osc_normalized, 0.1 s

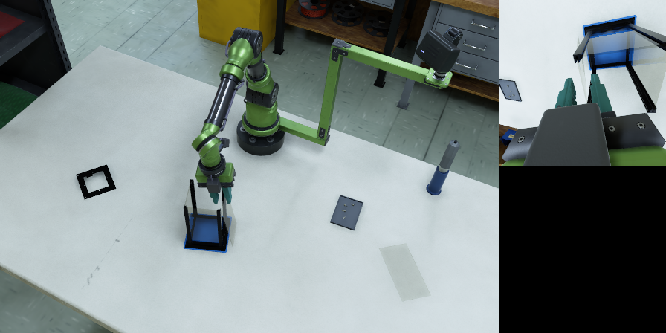R 413 83 185, -6 14 -99, 36 -92 -15, 26. Camera 1149 536 1326, -58 -29 -76, -46 89 1

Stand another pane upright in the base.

[-0.010, 0.015, -0.086, 0.009, 0.001, 0.000, 0.44]
